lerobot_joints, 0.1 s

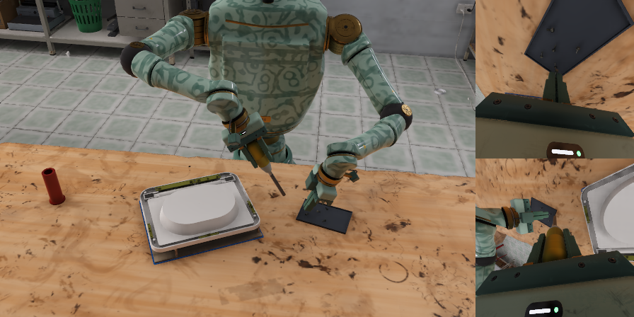R joints 103 23 -97 91 125 -68 67, 514 22 215, 0 49 -87, 26 -84 -48, 33. L joints 56 37 -55 91 105 -103 -6, 499 165 46, -7 -32 -94, 98 15 -12, 2. Torso joints 285. Base. Camera 1470 75 937, -79 -10 -60, -12 99 0
{"right_j1.pos": 103.5, "right_j2.pos": 22.7, "right_j3.pos": -96.7, "right_j4.pos": 90.7, "right_j5.pos": 125.2, "right_j6.pos": -67.8, "right_j7.pos": 66.9, "right_grip.pos": 30, "left_j1.pos": 56.1, "left_j2.pos": 36.6, "left_j3.pos": -55.3, "left_j4.pos": 91.2, "left_j5.pos": 105.1, "left_j6.pos": -102.9, "left_j7.pos": -5.9, "left_grip.pos": 2, "t1.pos": 285.2, "forward.pos": 0.0, "left.pos": 0.0, "turn_left.pos": 0.0}

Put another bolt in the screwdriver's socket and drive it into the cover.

{"right_j1.pos": 103.0, "right_j2.pos": 22.5, "right_j3.pos": -96.8, "right_j4.pos": 90.6, "right_j5.pos": 124.6, "right_j6.pos": -67.4, "right_j7.pos": 66.8, "right_grip.pos": 0, "left_j1.pos": 55.9, "left_j2.pos": 37.3, "left_j3.pos": -55.4, "left_j4.pos": 91.0, "left_j5.pos": 105.9, "left_j6.pos": -99.8, "left_j7.pos": 6.5, "left_grip.pos": 0, "t1.pos": 285.3, "forward.pos": 0.0, "left.pos": 0.1, "turn_left.pos": 0.0}
